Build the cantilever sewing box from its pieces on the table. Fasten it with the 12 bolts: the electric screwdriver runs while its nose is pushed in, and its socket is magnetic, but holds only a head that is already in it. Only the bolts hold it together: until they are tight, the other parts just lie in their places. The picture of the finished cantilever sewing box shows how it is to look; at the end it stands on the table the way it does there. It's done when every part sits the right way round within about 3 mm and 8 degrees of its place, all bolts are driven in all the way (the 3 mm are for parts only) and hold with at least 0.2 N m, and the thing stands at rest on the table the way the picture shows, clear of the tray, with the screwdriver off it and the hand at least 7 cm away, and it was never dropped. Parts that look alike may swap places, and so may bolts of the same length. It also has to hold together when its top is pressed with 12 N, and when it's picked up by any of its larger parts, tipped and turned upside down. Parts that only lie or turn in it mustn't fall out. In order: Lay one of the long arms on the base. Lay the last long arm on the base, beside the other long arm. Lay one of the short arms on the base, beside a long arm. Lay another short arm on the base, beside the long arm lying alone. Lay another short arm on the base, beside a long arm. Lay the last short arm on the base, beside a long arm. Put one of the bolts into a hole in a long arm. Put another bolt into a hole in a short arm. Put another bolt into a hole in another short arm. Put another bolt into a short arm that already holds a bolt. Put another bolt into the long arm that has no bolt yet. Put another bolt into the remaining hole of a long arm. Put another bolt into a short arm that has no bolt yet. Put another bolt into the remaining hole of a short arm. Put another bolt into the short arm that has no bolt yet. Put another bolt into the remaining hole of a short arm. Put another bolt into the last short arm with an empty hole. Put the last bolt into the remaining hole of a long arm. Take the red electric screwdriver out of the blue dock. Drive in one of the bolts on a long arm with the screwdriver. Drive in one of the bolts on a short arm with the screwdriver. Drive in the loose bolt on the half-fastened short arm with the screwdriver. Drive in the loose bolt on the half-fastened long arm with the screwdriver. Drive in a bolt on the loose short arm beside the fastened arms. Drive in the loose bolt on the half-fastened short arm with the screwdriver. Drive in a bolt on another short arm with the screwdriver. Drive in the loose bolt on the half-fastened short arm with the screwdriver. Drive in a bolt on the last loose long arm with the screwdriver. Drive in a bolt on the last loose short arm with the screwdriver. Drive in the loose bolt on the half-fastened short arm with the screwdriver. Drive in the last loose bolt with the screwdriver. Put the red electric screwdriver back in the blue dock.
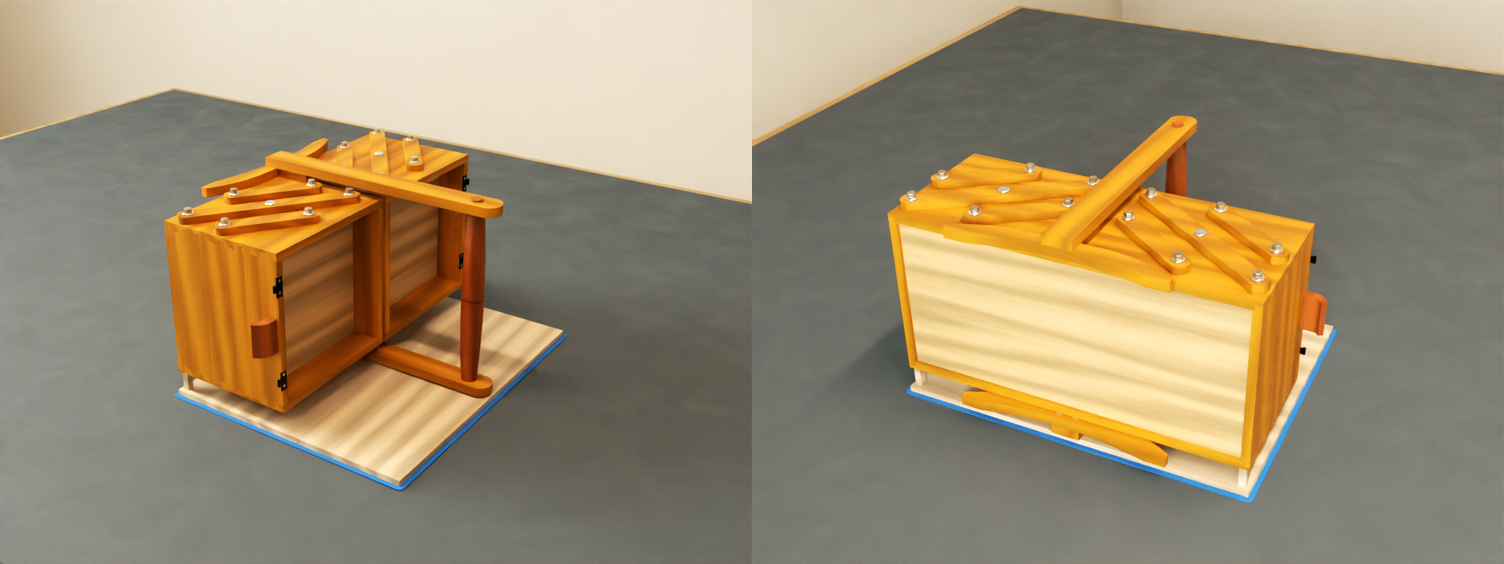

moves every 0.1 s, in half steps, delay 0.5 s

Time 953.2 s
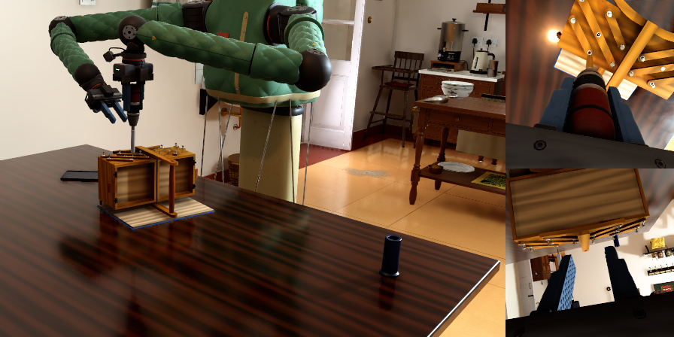C516 R395603728560556443569500573033e311541872 L416583675499600501561500579035e541546672

hold
hold
hold
hold
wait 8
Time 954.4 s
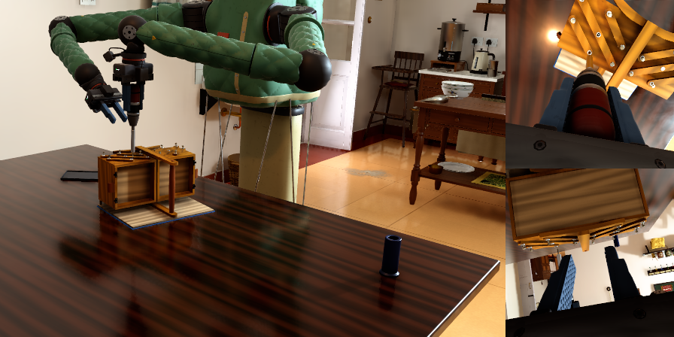C516 R395603728560556443569500573033e311541872 L416583675499600501561500579035e541546672

hold
hold
hold
hold
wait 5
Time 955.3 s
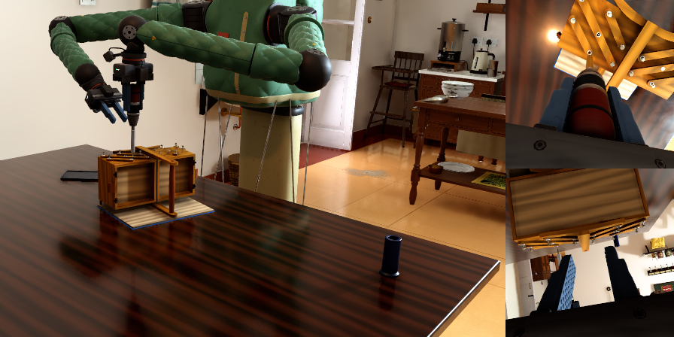C516 R395603728560556443569500573033e311541872 L416583675499600501561500579035e541546672

hold
hold
hold
hold
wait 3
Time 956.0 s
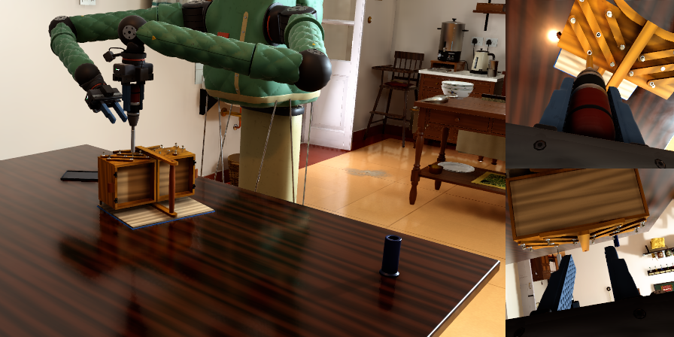C516 R395603728560556443569500573033e311541872 L416583675499600501561500579035e541546672

hold
hold
hold
hold
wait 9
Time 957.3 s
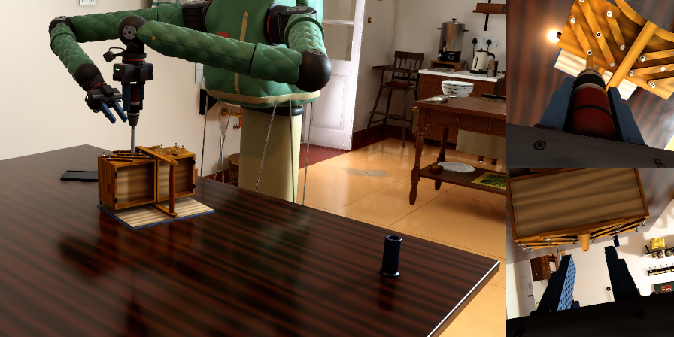C516 R395603728560556443569500573033e311541872 L416583675499600501561500579035e541546672

hold
hold
hold
hold
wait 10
